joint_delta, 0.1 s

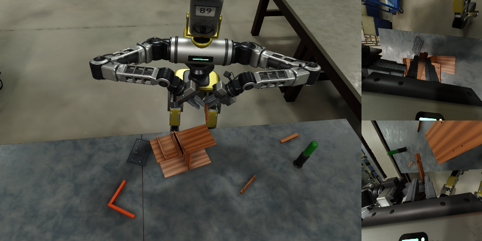R joints 102 46 -85 123 -66 53 75, 345 -1 1086, 0 70 -71, 0 -71 -70, 16. L joints 102 57 -91 134 -67 48 -107, 306 36 1055, 0 -71 -71, 0 71 -71, 17. Torso joints 398. Base. Camera 1067 -77 1880, -62 0 -78, -4 100 3

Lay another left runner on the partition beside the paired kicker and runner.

L500495499499495497507483 B500500500
